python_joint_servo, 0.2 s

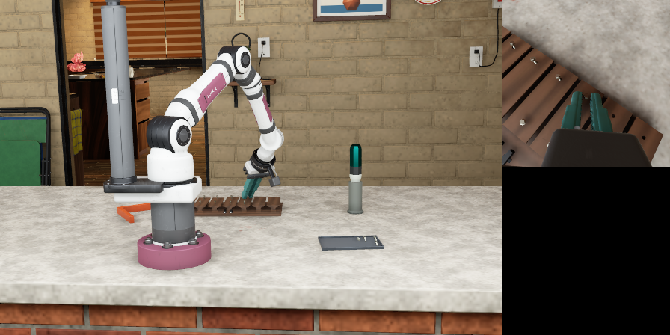R joints 28 52 97 66 41 -138, 505 -116 39, 53 36 -77, 54 -84 -1, 10. Camera -1460 -347 487, 98 11 -18, 11 -99 -2
arm.servo_j([0.497, 0.913, 1.685, 1.148, 0.721, -2.416])
arm.gripper.move(0.010)

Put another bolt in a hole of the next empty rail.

arm.servo_j([0.502, 0.882, 1.694, 1.108, 0.730, -2.379])
arm.gripper.move(0.021)
